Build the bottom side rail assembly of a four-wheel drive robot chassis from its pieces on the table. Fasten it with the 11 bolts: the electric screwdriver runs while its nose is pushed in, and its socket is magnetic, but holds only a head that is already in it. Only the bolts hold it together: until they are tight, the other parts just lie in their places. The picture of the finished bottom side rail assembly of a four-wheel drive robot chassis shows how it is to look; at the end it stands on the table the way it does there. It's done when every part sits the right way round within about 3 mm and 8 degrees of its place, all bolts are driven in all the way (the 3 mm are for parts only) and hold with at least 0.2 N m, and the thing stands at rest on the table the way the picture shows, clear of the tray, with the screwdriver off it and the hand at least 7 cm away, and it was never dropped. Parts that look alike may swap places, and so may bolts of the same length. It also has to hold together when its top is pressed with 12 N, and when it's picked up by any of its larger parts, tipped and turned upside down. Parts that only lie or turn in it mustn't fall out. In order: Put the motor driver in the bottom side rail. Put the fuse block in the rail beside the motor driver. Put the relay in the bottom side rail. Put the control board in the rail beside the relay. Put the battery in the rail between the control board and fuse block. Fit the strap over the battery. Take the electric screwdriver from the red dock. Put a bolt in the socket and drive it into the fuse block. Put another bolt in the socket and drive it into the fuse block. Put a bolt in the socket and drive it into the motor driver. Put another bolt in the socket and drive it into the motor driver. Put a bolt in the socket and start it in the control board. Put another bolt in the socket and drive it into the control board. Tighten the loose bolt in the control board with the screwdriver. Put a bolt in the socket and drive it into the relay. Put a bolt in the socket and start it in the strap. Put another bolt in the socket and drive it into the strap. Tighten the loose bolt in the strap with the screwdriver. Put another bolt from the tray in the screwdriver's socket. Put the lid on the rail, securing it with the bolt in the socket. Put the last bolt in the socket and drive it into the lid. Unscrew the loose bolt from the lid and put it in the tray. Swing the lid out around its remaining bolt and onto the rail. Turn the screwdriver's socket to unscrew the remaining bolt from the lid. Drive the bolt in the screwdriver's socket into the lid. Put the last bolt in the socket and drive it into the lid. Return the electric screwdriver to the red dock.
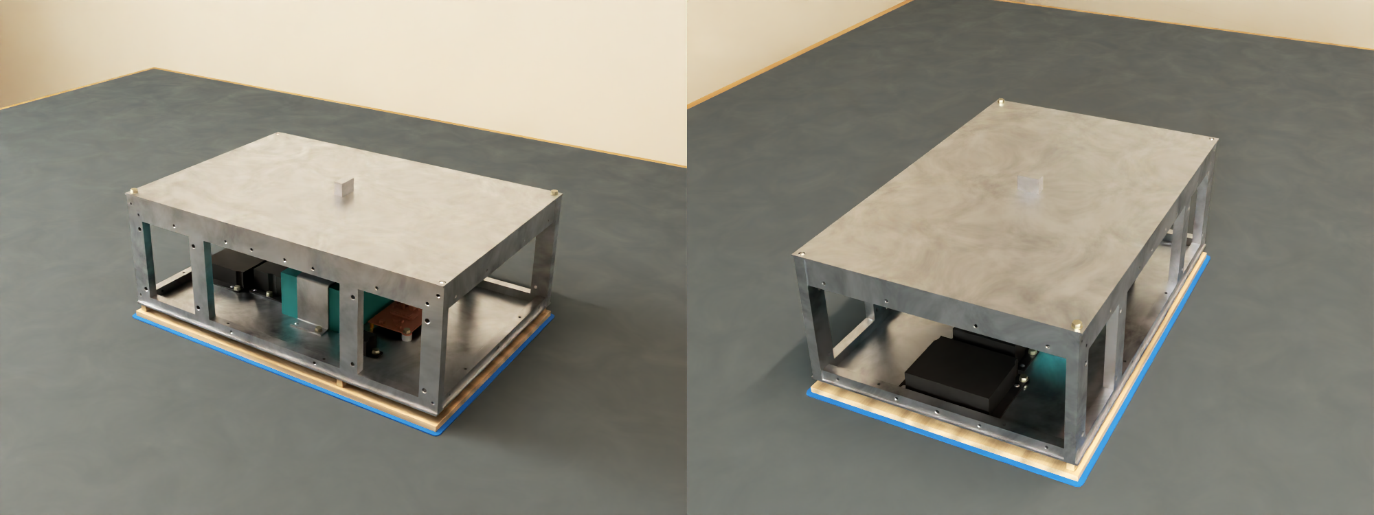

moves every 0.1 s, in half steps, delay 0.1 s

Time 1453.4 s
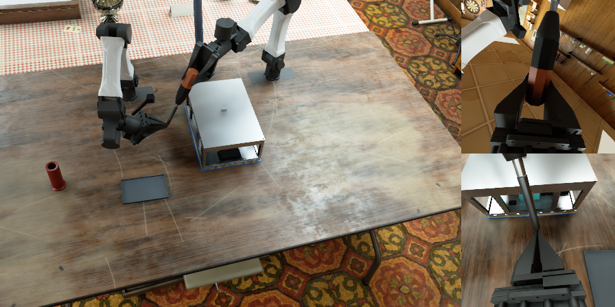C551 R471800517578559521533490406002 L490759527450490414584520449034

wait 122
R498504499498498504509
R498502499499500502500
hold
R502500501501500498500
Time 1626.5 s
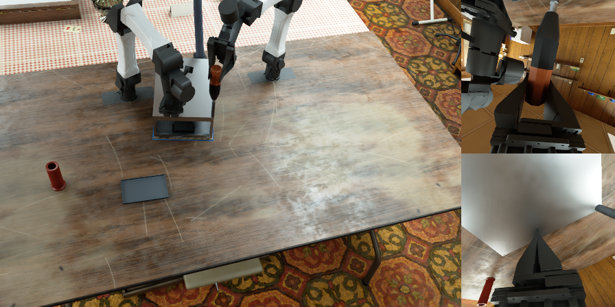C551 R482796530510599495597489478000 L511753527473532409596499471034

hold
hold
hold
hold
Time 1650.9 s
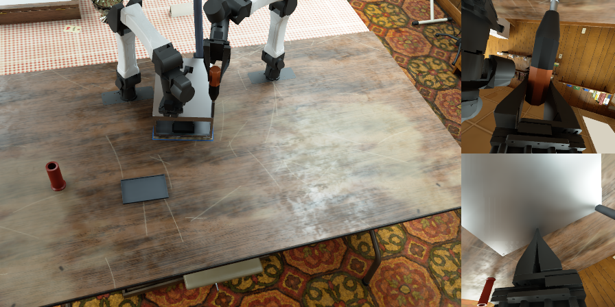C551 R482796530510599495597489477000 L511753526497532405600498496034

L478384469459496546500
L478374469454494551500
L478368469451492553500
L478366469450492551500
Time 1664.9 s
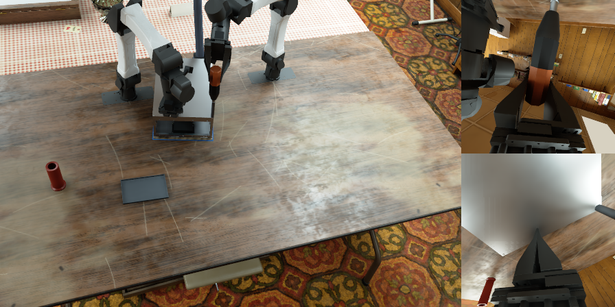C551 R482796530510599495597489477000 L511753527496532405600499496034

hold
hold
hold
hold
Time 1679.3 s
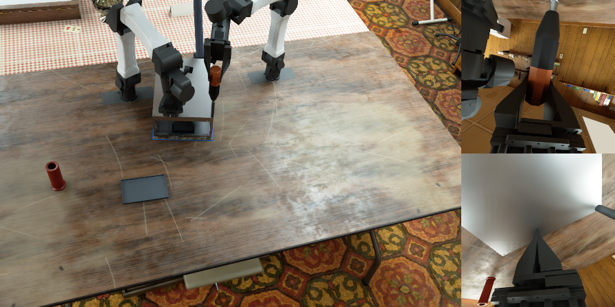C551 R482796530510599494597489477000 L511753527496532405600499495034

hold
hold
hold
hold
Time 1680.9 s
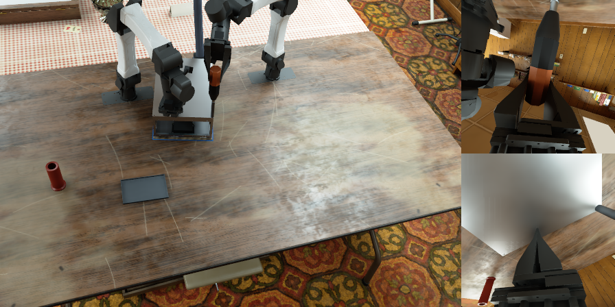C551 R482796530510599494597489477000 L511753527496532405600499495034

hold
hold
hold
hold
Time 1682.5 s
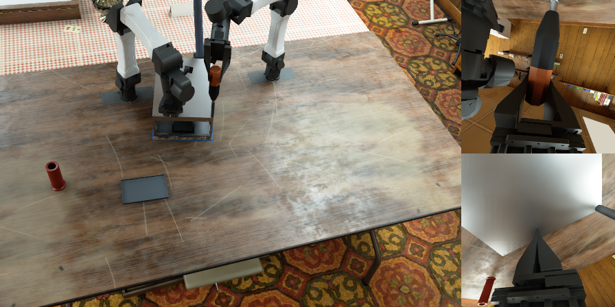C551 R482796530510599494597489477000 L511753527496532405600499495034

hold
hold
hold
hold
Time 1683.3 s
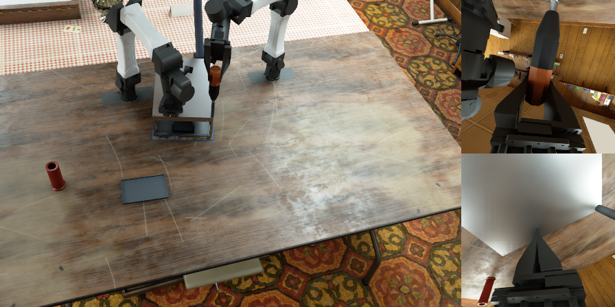C551 R482796530510599494597489477000 L511753527496532405600499495034

hold
hold
hold
hold
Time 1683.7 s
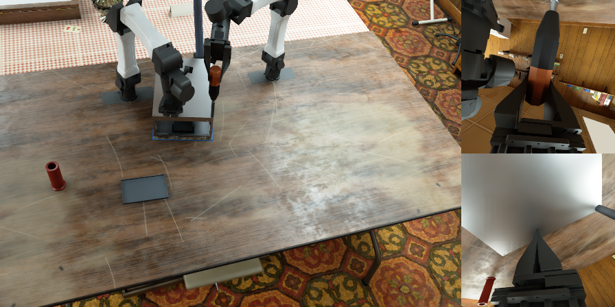C551 R482796530510599494597489477000 L511753527496532405600499495034

hold
hold
hold
hold
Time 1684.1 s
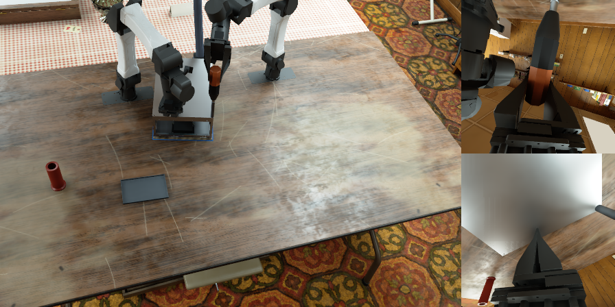C551 R482796530510599494597489477000 L511753527496532405600499495034

hold
hold
hold
hold
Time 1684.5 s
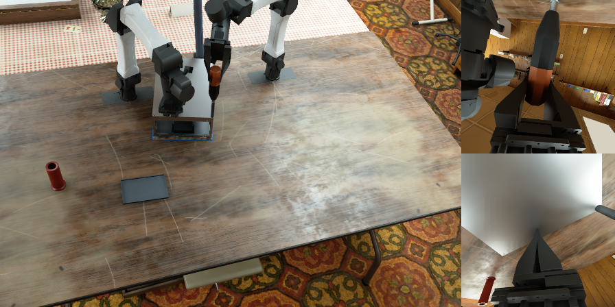C551 R482796530510599494597489477000 L511753527496532405600499495034

hold
hold
hold
hold
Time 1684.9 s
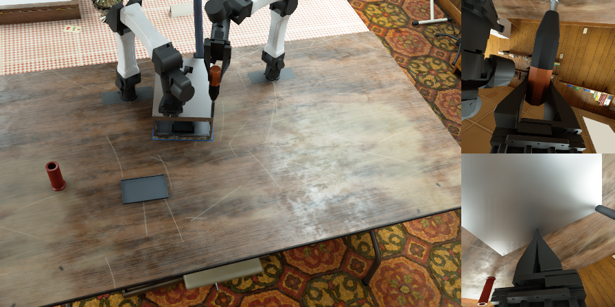C551 R482796530510599494597489477000 L511753527496532405600499495034

hold
hold
hold
hold
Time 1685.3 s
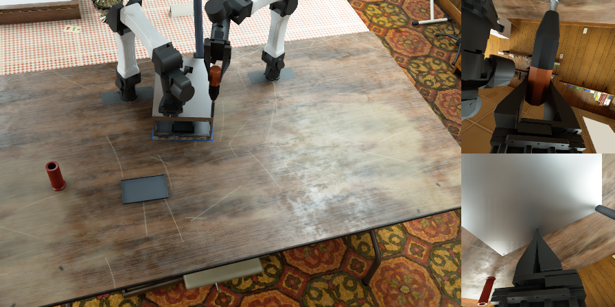C551 R482796530510599494597489477000 L511753527496532405600499495034

hold
hold
hold
hold
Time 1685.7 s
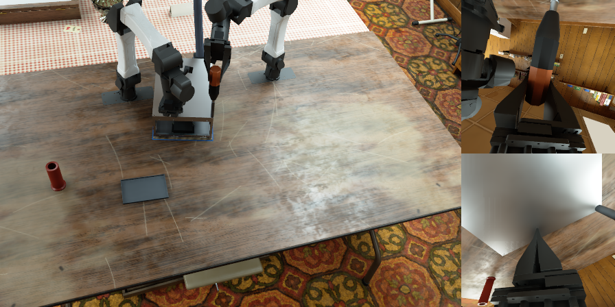C551 R482796530510599494597489477000 L511753527496532405600499495034

hold
hold
hold
hold
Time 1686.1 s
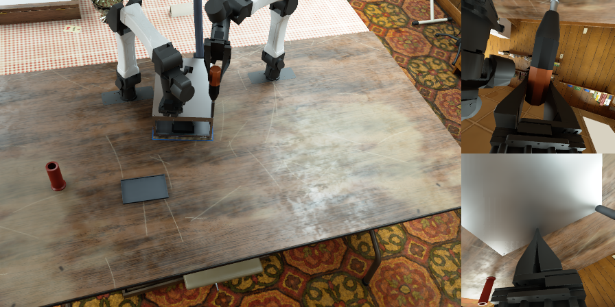C551 R482796530510599494597489477000 L511753527495532405600499495034

hold
hold
hold
hold
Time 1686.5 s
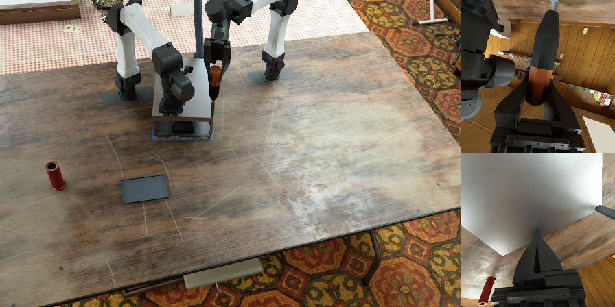C551 R482796530510599494597489477000 L511753527495532405600499495034

hold
hold
hold
hold
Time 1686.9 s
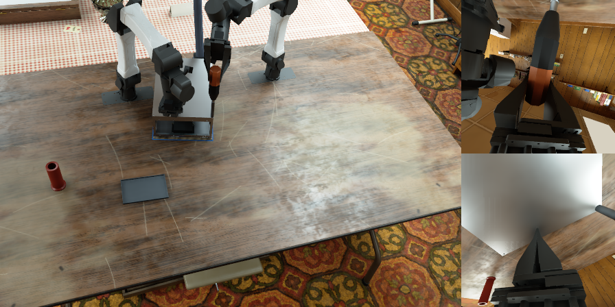C551 R482796530510599494597489477000 L511753527495532405600499495034

hold
hold
hold
hold
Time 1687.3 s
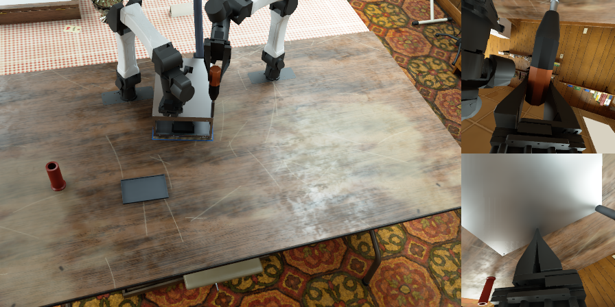C551 R482796530510599494597489477000 L511753527495532405600499495034

hold
hold
hold
hold
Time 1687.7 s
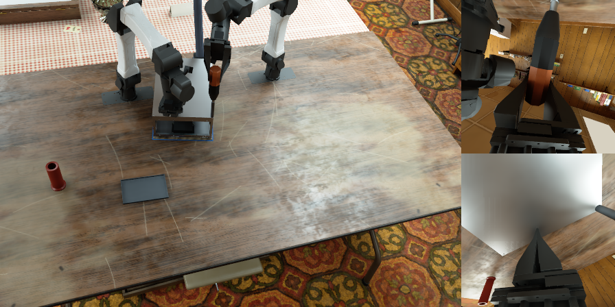C551 R482796530510599494597489477000 L511753527495532405600499495034

hold
hold
hold
hold
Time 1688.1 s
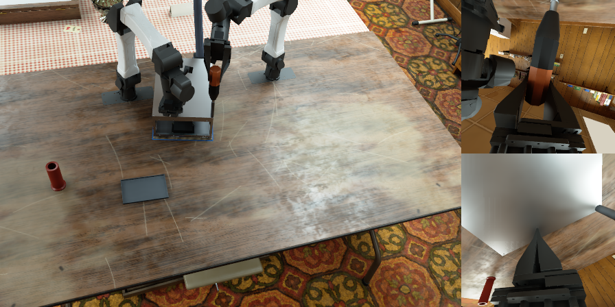C551 R482796530510599494597489477000 L511753527495532405600499495034

hold
hold
hold
hold
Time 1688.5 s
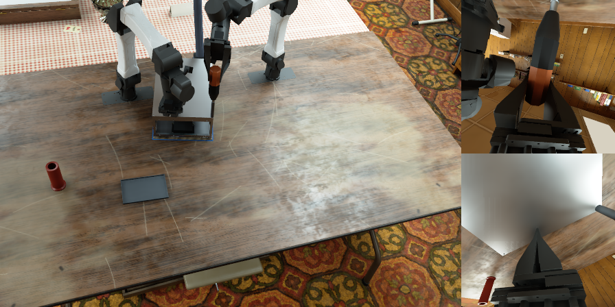C551 R482796530510599494597489477000 L511753527495532405600499495034

hold
hold
hold
hold
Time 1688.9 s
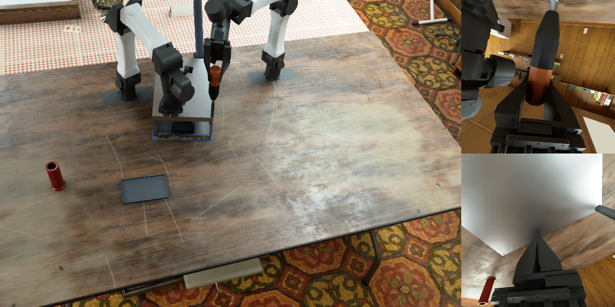C551 R482796530510599494597489477000 L511753527495532405600499495034

hold
hold
hold
hold
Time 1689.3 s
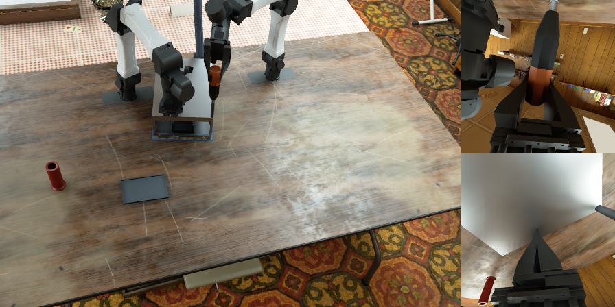C551 R482796530510599494597489477000 L511753527495532405600499495034

hold
hold
R479520487
hold
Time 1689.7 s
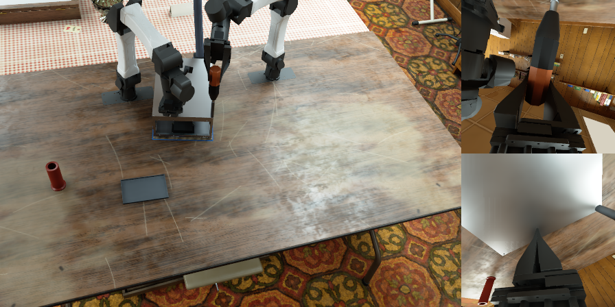C551 R482796530510599494597489477000 L511753526495532405600499495034

hold
hold
hold
hold
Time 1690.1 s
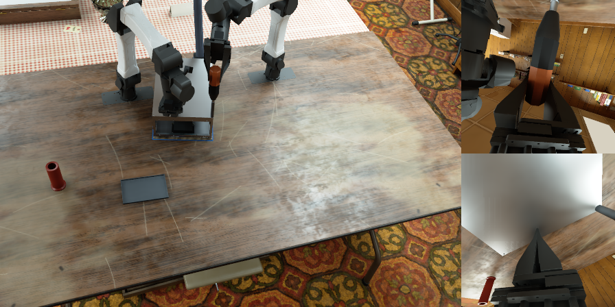C551 R482796530510599494597489477000 L511753526495532405600499495034

hold
hold
hold
hold
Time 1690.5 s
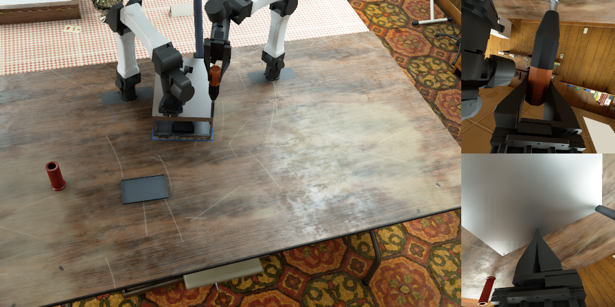C551 R482796530510599494597489477000 L511753526495532405600499495034

hold
hold
hold
hold
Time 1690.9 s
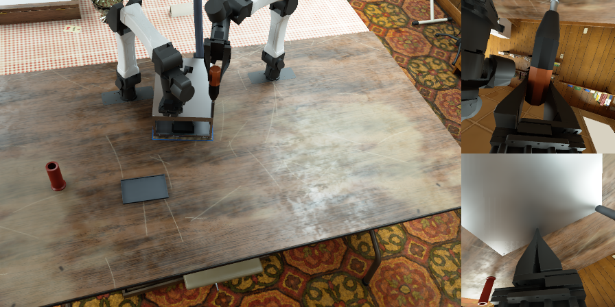C551 R482796530510599494597489477000 L511753526495532405600499495034

hold
hold
hold
hold
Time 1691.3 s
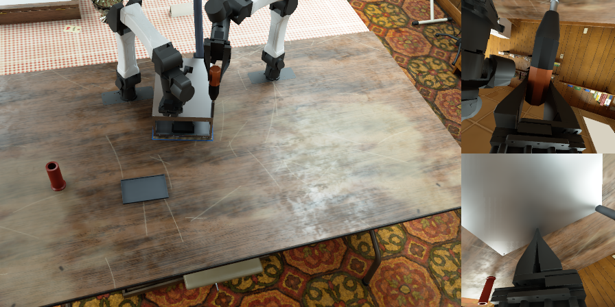C551 R482796530510599494597489477000 L511753526495532405600499495034

hold
hold
hold
hold
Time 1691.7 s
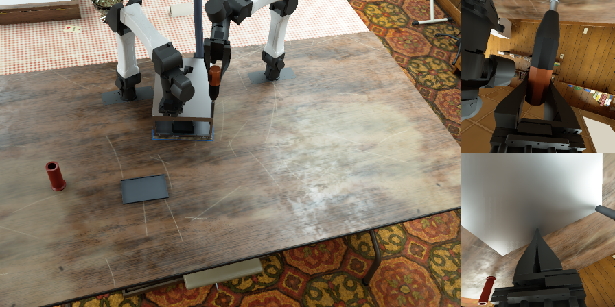C551 R481796530510599494597489477000 L510753526495532405600499495034

hold
hold
hold
hold
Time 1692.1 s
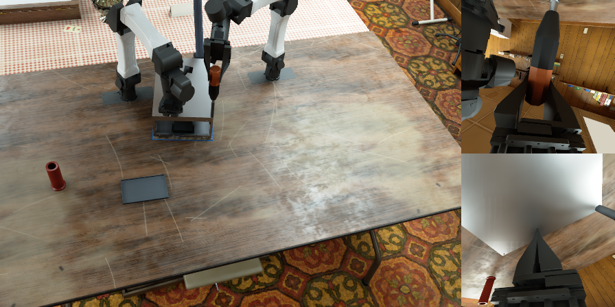C551 R481796530510599494597489477000 L510753526495532405600499495034

hold
hold
hold
hold
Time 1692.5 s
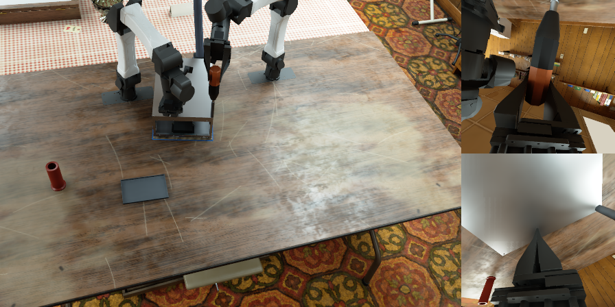C551 R481796530510599494597489477000 L510753526495532405600499495034

hold
hold
hold
hold
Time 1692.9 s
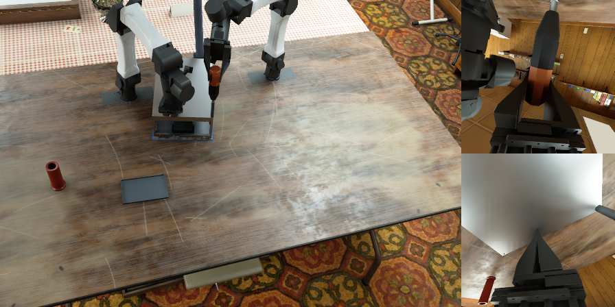C551 R481796530510599494597489477000 L510753526495532405600499495034

hold
hold
hold
hold
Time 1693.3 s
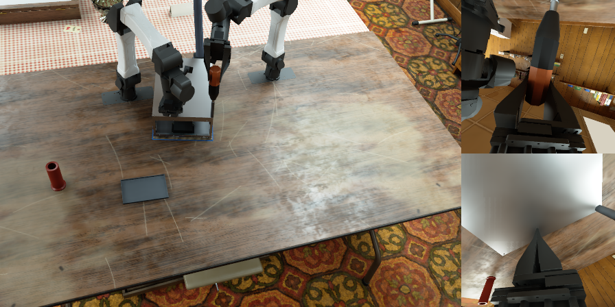C551 R481796530510599494597489477000 L510753526495532405600499495034

hold
hold
hold
hold
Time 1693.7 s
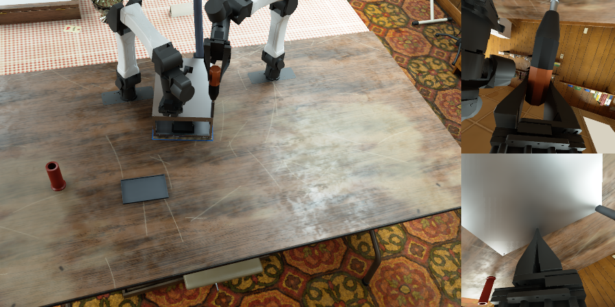C551 R481796530510599494597489477000 L510753526495532405600499495034

hold
hold
hold
hold
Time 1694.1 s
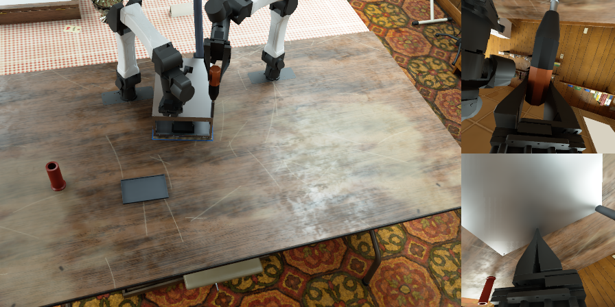C551 R481796530510599494597489477000 L510753526495532405600499495034

hold
hold
hold
hold
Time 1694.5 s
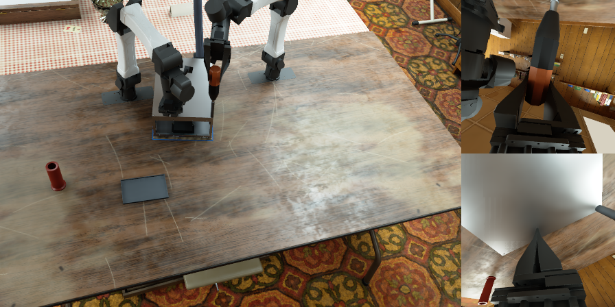C551 R481796530510599494597489477000 L510753526495532405600499494034

hold
hold
hold
hold
